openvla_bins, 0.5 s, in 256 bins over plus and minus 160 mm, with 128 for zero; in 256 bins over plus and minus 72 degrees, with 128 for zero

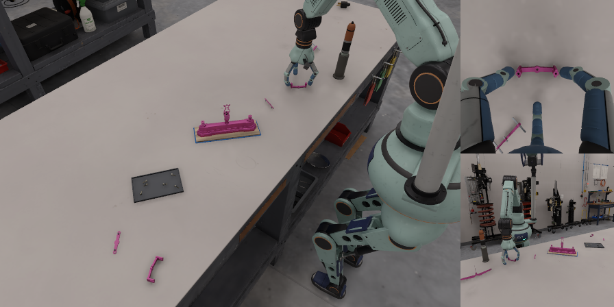R 274 -302 1401, 1 69 72, -89 -32 32, 84, tips 0 -50 147, 43 25 147, -43 25 147. Base. Camera 836, -1 -69 -73

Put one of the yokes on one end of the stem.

128 130 130 128 128 128 137 128 131 128 124 125 128 132 126 128 128 128 128
